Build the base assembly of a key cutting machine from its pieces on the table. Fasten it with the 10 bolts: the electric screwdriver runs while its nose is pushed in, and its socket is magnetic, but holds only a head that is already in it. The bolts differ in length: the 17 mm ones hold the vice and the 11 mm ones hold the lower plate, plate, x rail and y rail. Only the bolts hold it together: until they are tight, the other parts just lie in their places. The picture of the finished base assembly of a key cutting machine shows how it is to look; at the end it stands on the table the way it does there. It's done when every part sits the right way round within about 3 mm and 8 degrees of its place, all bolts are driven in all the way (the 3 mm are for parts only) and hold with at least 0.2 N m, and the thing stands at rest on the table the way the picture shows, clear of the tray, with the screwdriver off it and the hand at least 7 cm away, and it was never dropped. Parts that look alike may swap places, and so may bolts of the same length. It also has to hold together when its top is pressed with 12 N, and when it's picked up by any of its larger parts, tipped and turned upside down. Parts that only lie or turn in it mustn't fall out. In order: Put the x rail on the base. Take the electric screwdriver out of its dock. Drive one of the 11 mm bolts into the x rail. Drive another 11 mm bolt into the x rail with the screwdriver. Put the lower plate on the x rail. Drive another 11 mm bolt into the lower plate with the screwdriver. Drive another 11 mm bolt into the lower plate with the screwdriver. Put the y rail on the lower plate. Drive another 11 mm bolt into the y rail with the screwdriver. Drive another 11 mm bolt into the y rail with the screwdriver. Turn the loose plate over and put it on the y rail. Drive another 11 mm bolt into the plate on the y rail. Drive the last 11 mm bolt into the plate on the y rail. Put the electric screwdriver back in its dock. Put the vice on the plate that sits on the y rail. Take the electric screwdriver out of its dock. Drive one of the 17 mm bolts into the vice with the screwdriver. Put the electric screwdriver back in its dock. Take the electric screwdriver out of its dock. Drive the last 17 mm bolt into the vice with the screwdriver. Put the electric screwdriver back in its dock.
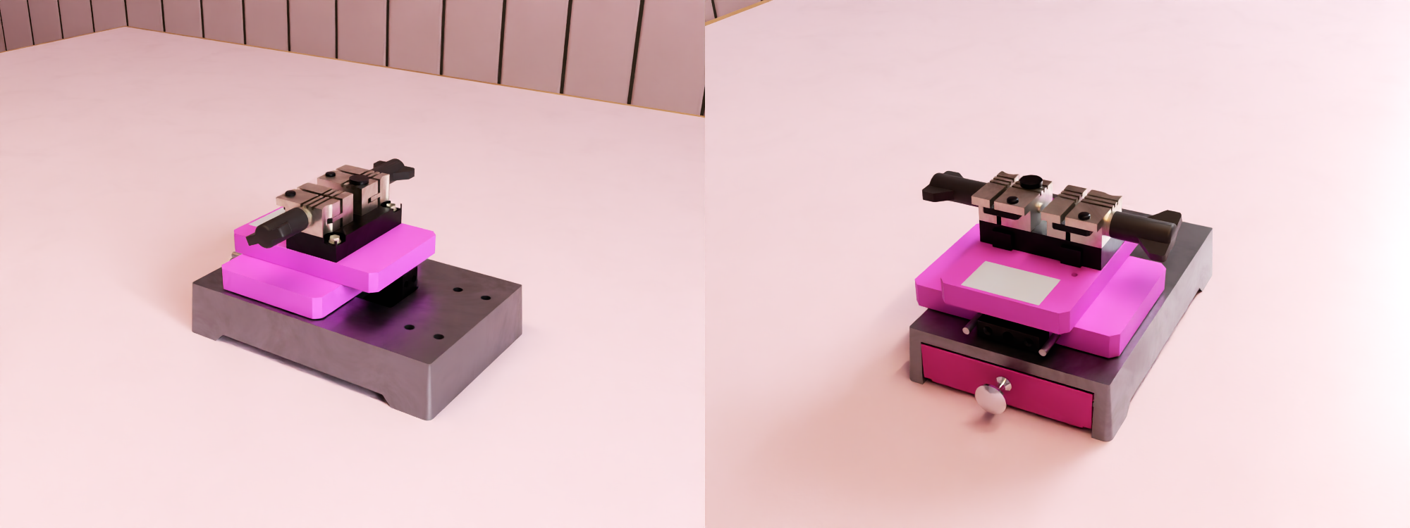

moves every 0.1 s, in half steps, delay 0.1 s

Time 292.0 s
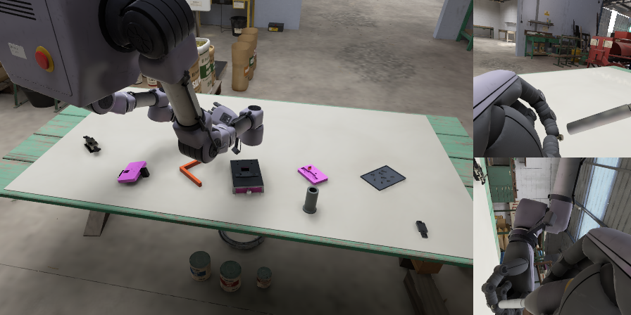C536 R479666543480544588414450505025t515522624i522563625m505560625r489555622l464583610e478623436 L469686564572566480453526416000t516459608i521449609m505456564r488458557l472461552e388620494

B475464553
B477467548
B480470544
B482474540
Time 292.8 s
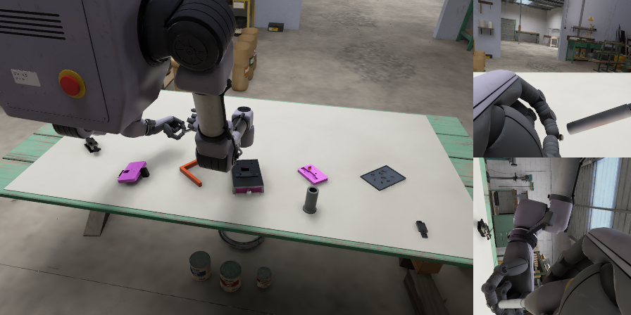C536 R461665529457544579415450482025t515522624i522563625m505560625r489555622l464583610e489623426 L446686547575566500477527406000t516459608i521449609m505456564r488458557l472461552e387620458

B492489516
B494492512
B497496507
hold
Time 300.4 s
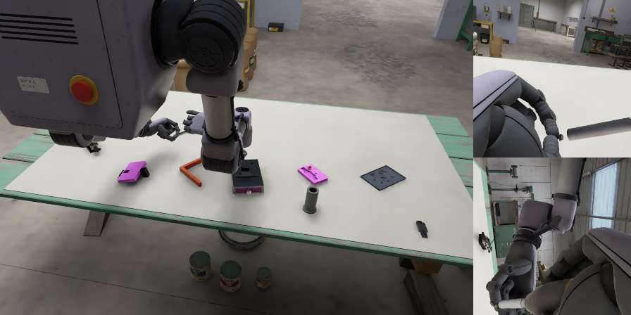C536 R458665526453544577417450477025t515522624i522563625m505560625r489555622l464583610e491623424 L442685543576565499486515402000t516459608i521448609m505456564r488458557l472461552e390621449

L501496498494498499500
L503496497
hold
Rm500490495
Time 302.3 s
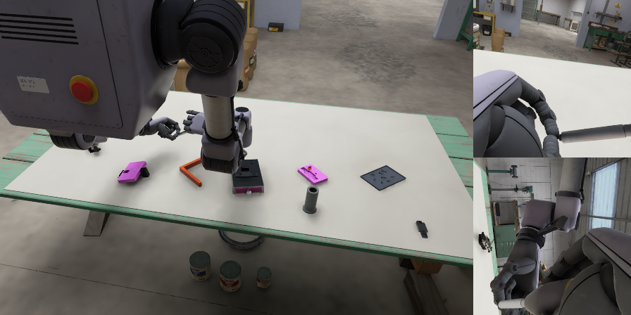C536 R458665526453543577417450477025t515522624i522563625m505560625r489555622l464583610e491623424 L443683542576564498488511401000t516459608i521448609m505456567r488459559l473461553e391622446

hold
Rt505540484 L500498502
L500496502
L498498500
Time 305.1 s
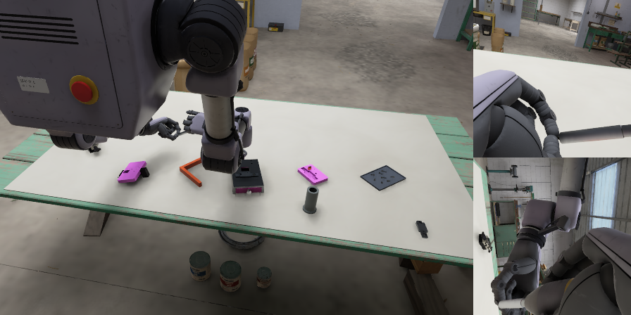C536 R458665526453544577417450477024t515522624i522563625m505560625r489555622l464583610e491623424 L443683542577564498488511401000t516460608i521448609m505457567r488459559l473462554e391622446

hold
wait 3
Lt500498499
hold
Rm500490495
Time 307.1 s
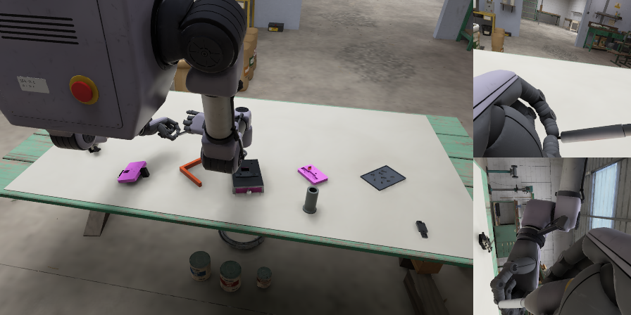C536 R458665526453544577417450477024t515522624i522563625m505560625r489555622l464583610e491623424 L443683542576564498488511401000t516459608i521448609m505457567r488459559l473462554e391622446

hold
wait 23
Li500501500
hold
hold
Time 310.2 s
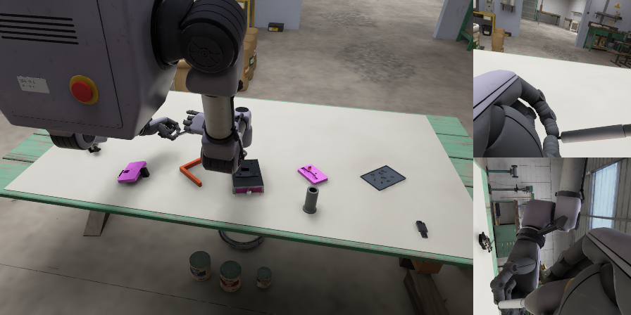C536 R458665526453544577417450477024t515522624i522563625m505560625r489555622l464583610e491623424 L443683542576564498488511401000t516459608i521448609m505457567r488459559l473462554e391622446

hold
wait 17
L500502500t500499499
Rt506539484 Lt499500500i500501500
Lt500501500i500499500
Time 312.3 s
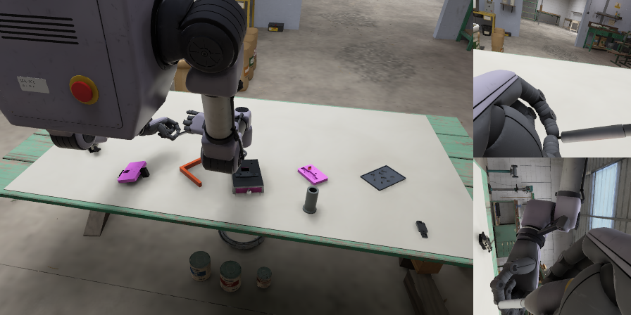C536 R458665526453544577417450477024t515522624i522563625m505560625r489555622l464583610e491623424 L443683542576564498488511401000t516459608i521448609m505457567r488459559l473462554e391622447

hold
Lt500502500i500498500
Rt505539485 Lt500502500i500498500
Lt500505500i500495500
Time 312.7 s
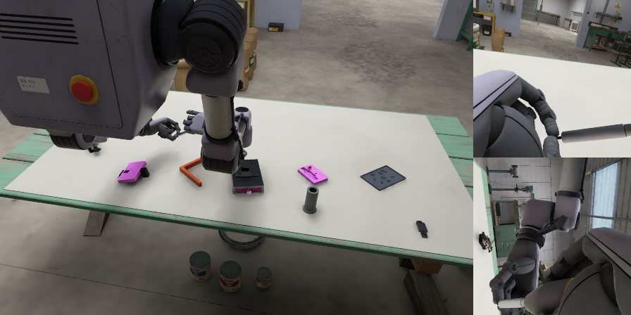C536 R459665526453544577417450477024t516522624i522563625m505560625r489555622l464583610e491623424 L443684542576564498488511401000t516460608i521447609m505457567r488459559l473462554e391622447

Rt504539485 Lt500503500m500500501r500500501
Lt500503500m500500504r500501503l500501503
Lm500500505r500501505l500501504
L498498500m500500505
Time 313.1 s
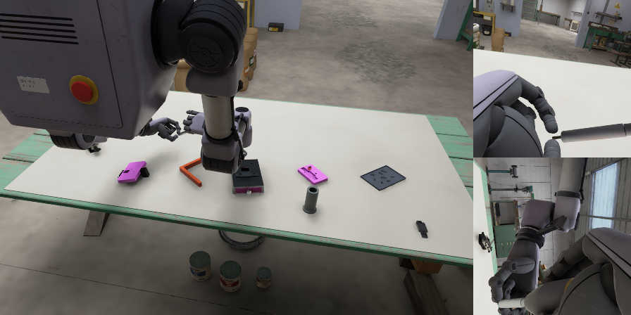C536 R458665526453543577417450477024t516522624i522563625m505560625r489555622l464583610e491623424 L443684542576564498488511401000t516464608i522442609m505457569r488459561l473462555e391622447

L494494501r500500503l500500502
L488490501m500500502r500500502l500500502
R500498500 L479486499502502501500
R503496495 L467484489506506507500
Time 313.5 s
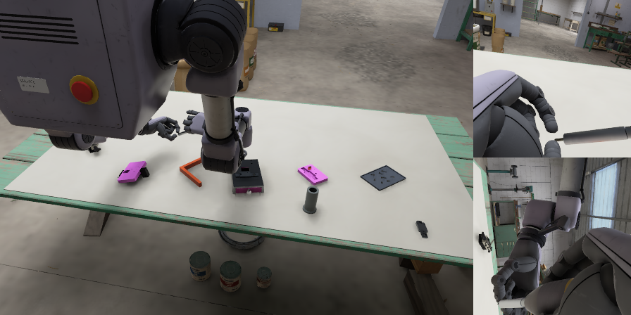C536 R459665526453543577417450477024t515522624i522563625m505560625r489555622l464583610e491623424 L441682542576564498488511401001t515465608i522442609m505457574r489460565l473463559e390622446

R506492488 L452484480511510514500
R514490480498502499500 L441488468517514521500
R523488474491504496500 L431490459523518528500
R536488471481506490500 L425492452526522531500
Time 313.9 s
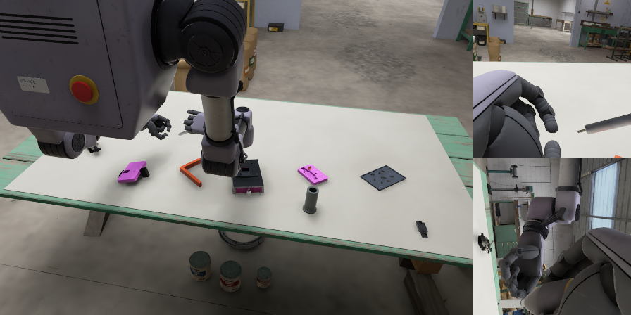C536 R460664524453544577416450478024t515522624i522563625m505560625r489555622l464583610e492624421 L431679538569572498479518404001t515465608i522442609m505457574r489460566l473463560e384625439

R550490468472510486500 L425494450526526533500
R560492468465516481500 L425494450524528533500
R568496464458520477500 L424496448522528534500
R568498466455522475500 L422498448520528534500
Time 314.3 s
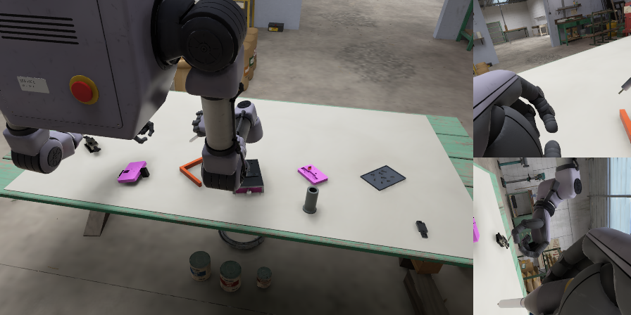C536 R471663517464563569410456494024t515522624i522563625m505560625r489555622l464583610e493626411 L414678527549587503457528414001t515465608i522442609m505457574r489460566l473463560e372627427

R567498470457524473500 L423500450517528537500
R569496472458526471500 L426498454514528536500
R568498468460528468500m500490496 L435498460511526530500
R568500468462528468500 L447498467510522524500
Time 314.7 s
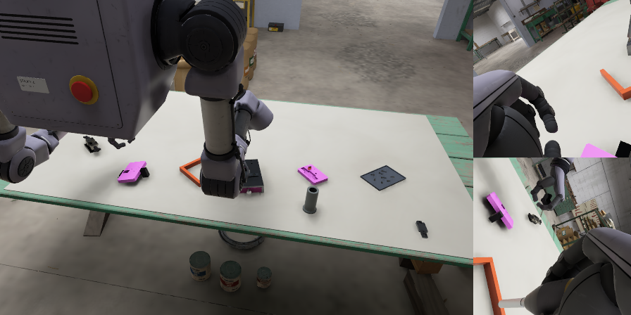C536 R486664509489587549405476521024t515522624i522563625m505560625r489555622l464583610e492627407 L397678516526596508433524429001t515465608i522442609m505457574r489460566l473463560e360626417

R563506469467524471500 L464498478506514515500
R552510478471520474500 L481500488502508508500
R536514486481514480500
R519514492489508488500 L498500500
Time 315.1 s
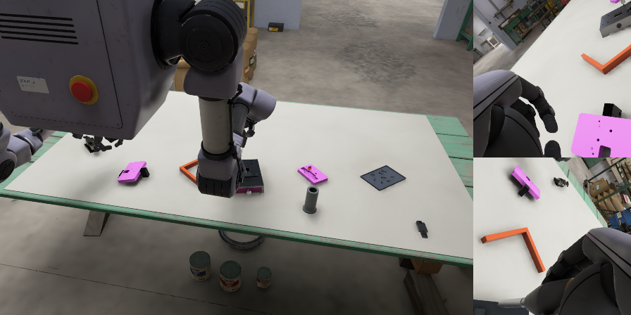C536 R501665501516595525409504541024t515522624i522563625m505560626r489555622l464583610e490627408 L388678511514598510423518439001t515465608i522442609m505457574r489460566l473463560e352623414

R509512496
R502506500i498473488
R500502502500500498500
R498500500
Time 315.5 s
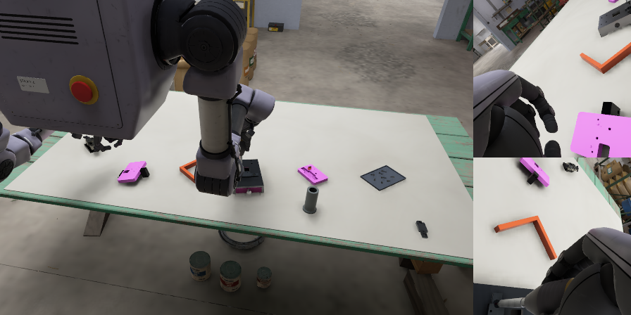C536 R504668500521596520411511544024t515522624i522563625m505560626r489555622l464583610e489627409 L387678511514598510423517439001t515465608i522442609m505457574r489460566l473463560e352623414

hold
hold
hold
Rm500490495
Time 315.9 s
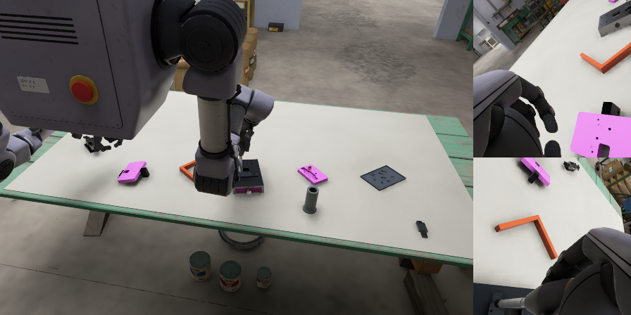C536 R504668500522596520411511544024t515522624i522563625m505560626r489555622l464583610e488627409 L387678511514598510423517439001t515465608i522442609m505457574r489460566l473463560e352623414

hold
hold
hold
hold
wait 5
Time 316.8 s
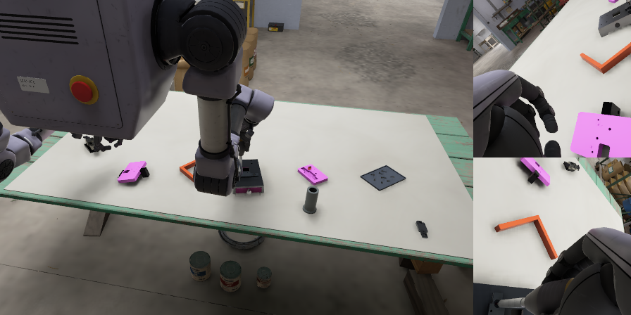C536 R504668500522596520411511544024t515522624i522563625m505560625r489555622l464583610e488627409 L387678511514598510423517439001t515465608i522442609m505457574r489460566l473463560e352623414

hold
hold
hold
hold
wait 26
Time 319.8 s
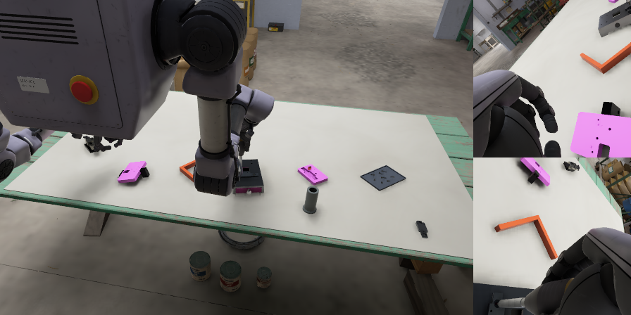C536 R504668500522596520411511544024t515522624i522563625m505560625r489555622l464583610e488627409 L387678511514598510423517439001t515465608i522442609m505457574r489460566l473463560e352623414

hold
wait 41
R500500502
R500504502502500501500
R501508504504500501500
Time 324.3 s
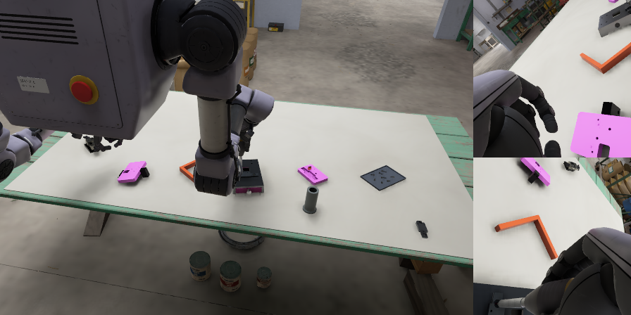C536 R504669500522596520411511544024t515522624i522563625m505560625r489555622l464583610e488627409 L387678511514598510423517439001t515465608i522442609m505457574r489460566l473463560e352623414

R500510502
R498508500502500500500
R498504500
hold
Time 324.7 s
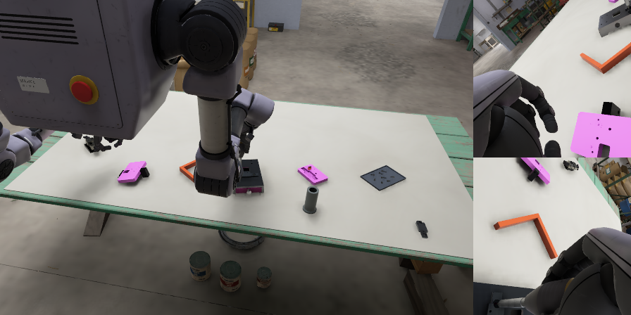C536 R503671501521595522411510544024t515522624i522563625m505560625r489555622l464583610e489627408 L387678511514598510423517439001t515465608i522442609m505457574r489460566l473463560e352623414

hold
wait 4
R500500500
R500502500
R500504500
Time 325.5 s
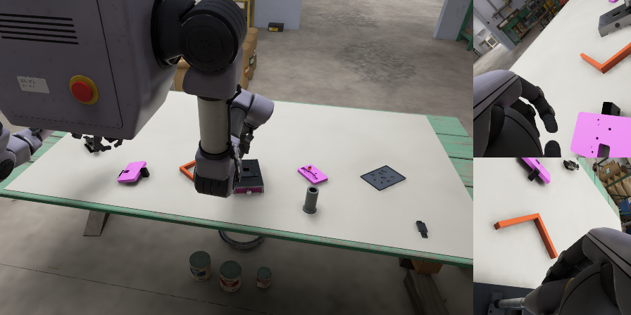C536 R503671501521595522411510544024t515522624i522563625m505560625r489555622l464583610e488627408 L387678511514598510423517439001t515465608i522442609m505457574r489460566l473463560e352623414

R500506500
R500508500
R500498500
hold
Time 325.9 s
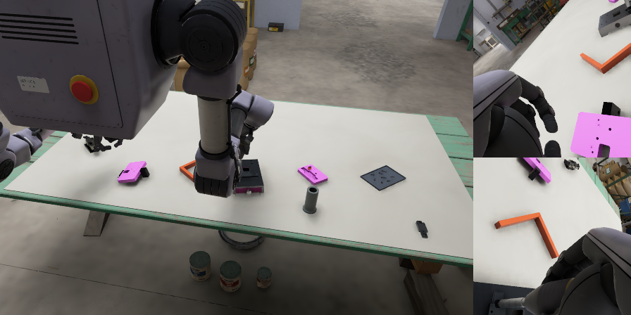C536 R503672501521595522411510544024t515522624i522563625m505560625r489555622l464583610e488627408 L387678511514598510423517439001t515465608i522442609m505457574r489460566l473463560e352623414

hold
R500498500
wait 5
R500500500
hold
hold
hold
R502500500
hold
R500500502
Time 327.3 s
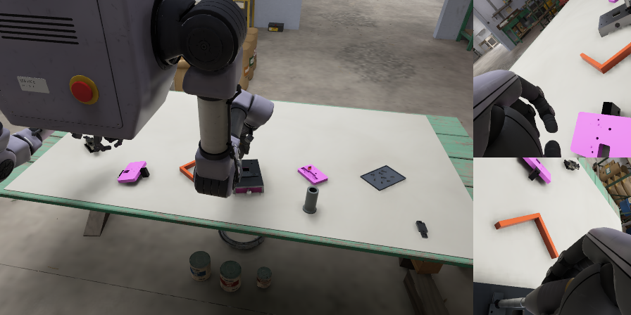C536 R503672501521595522411510544024t515522624i522563625m505560625r489555622l464583610e488627408 L387678511514598510423517439001t515465608i522442609m505457574r489460566l473463560e352623414

R499500502
R498500500
R498500499
hold
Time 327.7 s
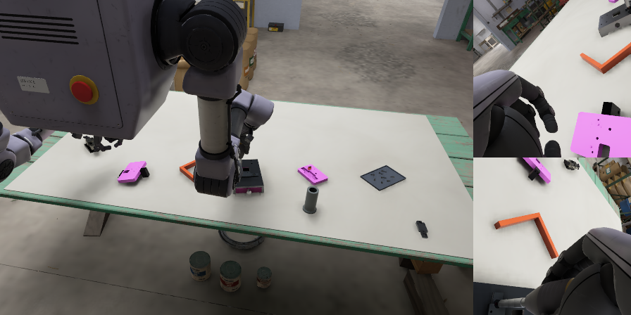C536 R503672501522595522411510544024t515522624i522563625m505560625r489555622l464583610e488627408 L387678511514598510423517439001t515465608i522442609m505457574r489460566l473463560e352623414

R500500498
hold
R501498498
hold
R502500501
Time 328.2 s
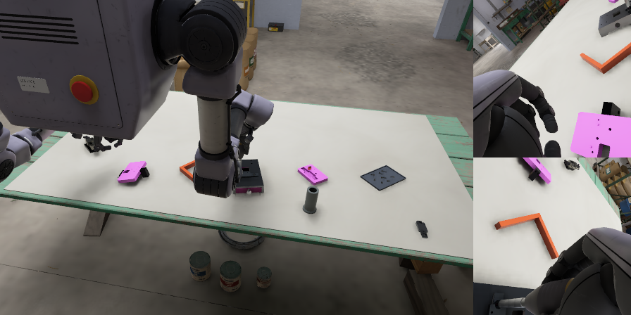C536 R503672500521595522411510544024t515522624i522563625m505560625r489555622l464583610e488627407 L387678511514598510423517439001t515465608i522442609m505457574r489460566l473463560e352623414

hold
hold
hold
hold
hold
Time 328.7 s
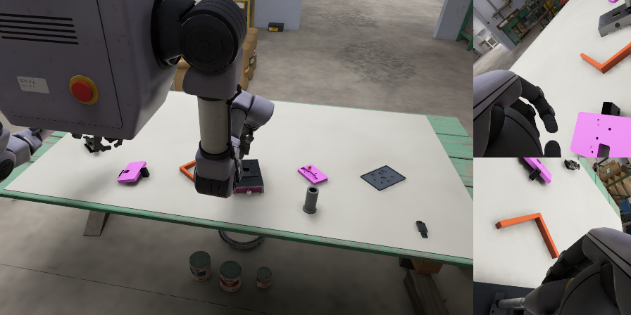C536 R504672500521595522411510544024t515522624i522563625m505560625r489555622l464583610e489627407 L387678511514598510423517439001t515465608i522442609m505457574r489460566l473463560e352623414

Rt506539485
R498498500
hold
hold
R500502502
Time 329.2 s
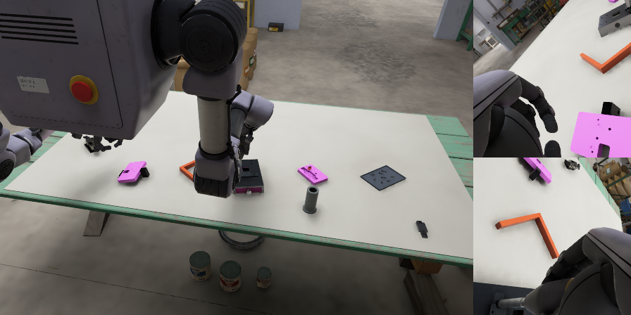C536 R503672500522595522411510544024t515522624i522563625m505560625r489555622l464583610e488627407 L387678511514598510423517439001t515465608i522442609m505457574r489460566l473463560e352623414

R500506502
R500508502
R500508500
R500498500
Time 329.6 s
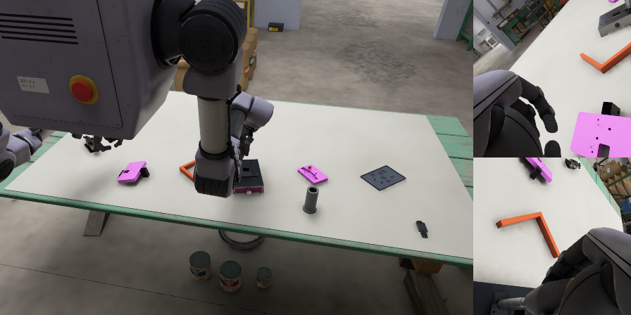C536 R503673501522595522411510544024t515522624i522563625m505560625r489555622l464583610e488627408 L387678511514598510423517439001t515465608i522442609m505457574r489460566l473463560e352623414

hold
hold
hold
hold
